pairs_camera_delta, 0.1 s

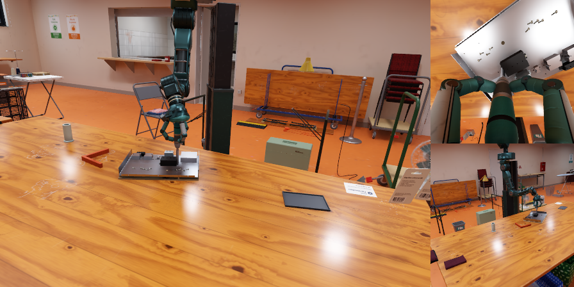R -157 -8 1123, -3 95 32, -53 -29 80, 24, tips 0 -21 136, 19 11 136, -16 9 136. Base. Camera 494, 5 -94 -34

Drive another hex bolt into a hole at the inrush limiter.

position x=+0 y=+2 z=+3 rotation rx=+0.0 ry=+0.0 rz=-0.1 grip=-15 thumb thumb_x=+0 thumb_y=+15 thumb_z=-11 index index_x=-16 index_y=-17 index_z=-16 middle middle_x=+12 middle_y=-13 middle_z=-11 | base forward=+0 left=+0 turn_left=+0.0
